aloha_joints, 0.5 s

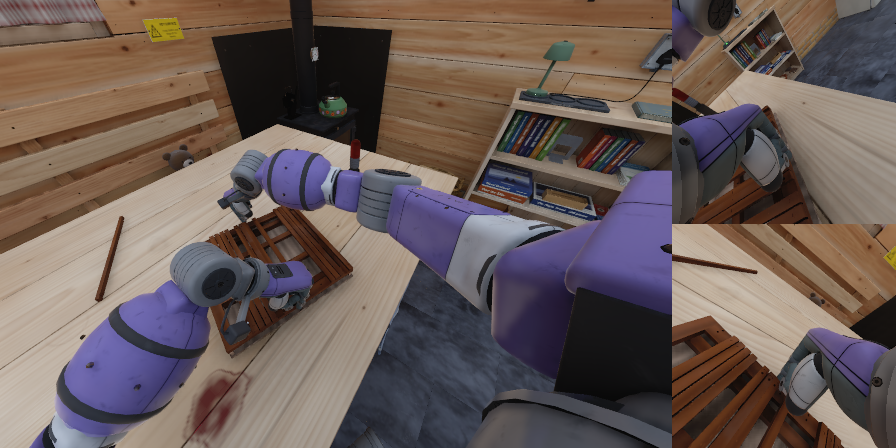R joints 95 23 -68 61 50 -54 25, 700 -116 46, 0 0 -100, 97 24 0, 0, tips 21 44 80, 17 49 125, 6 44 75, -10 40 66. L joints 71 14 -60 106 58 -77 -20, 385 -112 47, 0 1 -100, 2 100 1, 0, tips 21 -44 80, 18 -48 125, 6 -44 74, -10 -40 66. Torso joints 379. Base. Head -37 45. Camera 167 -49 500, 56 -42 -71, -60 -80 0
[1.232, 0.240, -1.042, 1.853, 1.004, -1.345, -0.357, 0.00, 0.021, -0.044, 0.080, 0.018, -0.048, 0.125, 0.006, -0.044, 0.074, -0.010, -0.040, 0.066, 1.655, 0.408, -1.187, 1.062, 0.871, -0.936, 0.431, 0.00, 0.021, 0.044, 0.080, 0.017, 0.049, 0.125, 0.006, 0.044, 0.075, -0.010, 0.040, 0.066, 0.379, 0.000, 0.000, 0.000, -0.644, 0.789]

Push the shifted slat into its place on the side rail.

[1.235, 0.234, -1.041, 1.856, 1.002, -1.350, -0.349, 0.00, 0.021, -0.044, 0.080, 0.017, -0.048, 0.125, 0.006, -0.044, 0.074, -0.010, -0.041, 0.066, 1.657, 0.413, -1.185, 1.068, 0.874, -0.941, 0.430, 0.00, 0.021, 0.044, 0.081, 0.017, 0.047, 0.125, 0.006, 0.043, 0.075, -0.010, 0.040, 0.066, 0.379, 0.000, 0.000, 0.000, -0.643, 0.789]
